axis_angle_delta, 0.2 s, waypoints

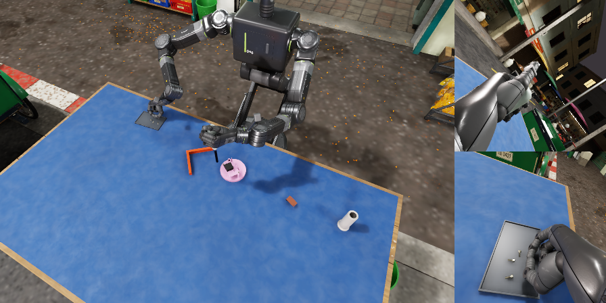R 486 -416 11, 34 -4 -94, -13 -99 0, 0, tips 18 40 105, 21 50 107, 6 45 63, -10 43 56, -22 42 51. L 670 12 350, -6 -98 18, -99 4 -11, 0, tips 68 -95 78, 21 -48 88, 5 -44 83, -11 -37 76, -29 -44 73. Base. Camera 1198 391 1065, -52 -27 -81, -45 89 -1

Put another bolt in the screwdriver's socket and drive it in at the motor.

right position: 0.0 0.0 0.0; rotation: -0.09 -0.05 1.00 0.5; thumb: 0.1 0.4 -0.2; index: 0.0 -0.4 -0.3; middle: 0.0 0.0 0.0; ring: 0.0 0.0 0.0; little: 0.1 -0.1 0.0
left position: 0.0 0.0 0.1; rotation: 0.97 -0.25 -0.07 0.2; thumb: -0.3 -0.1 0.1; index: 0.0 0.1 -0.5; middle: 0.0 -0.1 -0.5; ring: 0.0 -0.1 -0.5; little: 0.0 0.0 -0.1
base: 0.0 0.0 0.0
